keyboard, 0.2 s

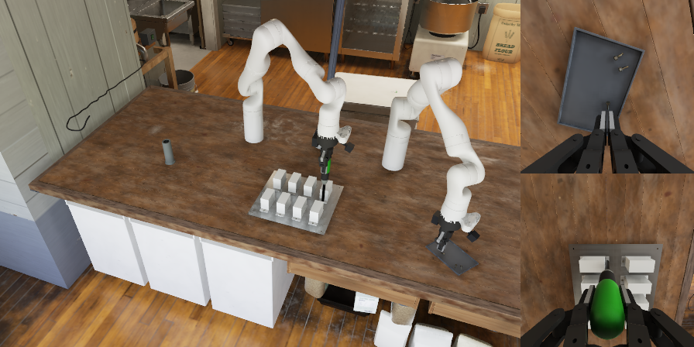R 215 995 1290, 1 100 0, -39 1 -92, 34. L 595 1146 1021, 0 100 0, -70 0 -72, 2. Camera 1190, -2 62 78, 100 3 0

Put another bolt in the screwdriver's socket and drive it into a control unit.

R> x10 L> z4
